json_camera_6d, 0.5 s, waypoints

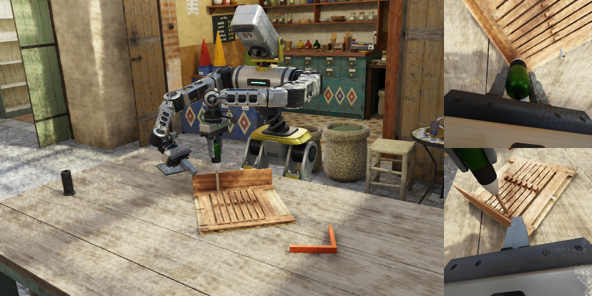R -109 89 1636, 71 63 -33, -60 28 -75, 0. L -24 17 1592, 5 95 31, -60 28 -75, 35. Base. Camera 677, -6 -95 -30
{"right": {"position": [-0.109, 0.089, 1.636], "rotation": [0.376, -0.729, -0.572, -0.601, 0.278, -0.749], "gripper": 0.000}, "left": {"position": [-0.024, 0.017, 1.592], "rotation": [0.797, 0.146, -0.586, -0.602, 0.278, -0.749], "gripper": 0.035}, "base": [0.000, 0.000, 0.000]}

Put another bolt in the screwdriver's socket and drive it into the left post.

{"right": {"position": [-0.108, 0.091, 1.637], "rotation": [0.381, -0.721, -0.578, -0.602, 0.281, -0.747], "gripper": 0.000}, "left": {"position": [-0.021, 0.016, 1.591], "rotation": [0.797, 0.147, -0.586, -0.601, 0.277, -0.750], "gripper": 0.026}, "base": [0.000, 0.000, 0.000]}
